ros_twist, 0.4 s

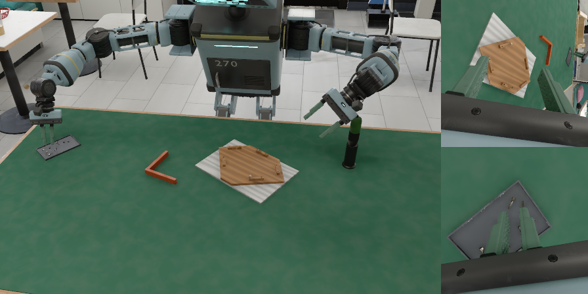R 546 -678 810, 36 3 -93, 44 -89 14, 15. L 574 317 984, 33 -72 -61, -26 -69 67, 69. Base. Camera 1770 258 1752, -79 -17 -59, -18 98 -4

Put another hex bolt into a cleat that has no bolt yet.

right_twist: {linear: {x: 0.017, y: -0.024, z: 0.004}, angular: {x: 0.44, y: -0.46, z: -0.17}}
right_gripper: {position: 0.015}
left_twist: {linear: {x: 0.000, y: 0.000, z: 0.000}, angular: {x: 0.00, y: 0.00, z: 0.00}}
left_gripper: {position: 0.069}
cmd_vel: {linear: {x: 0.000, y: 0.000}, angular: {z: 0.000}}
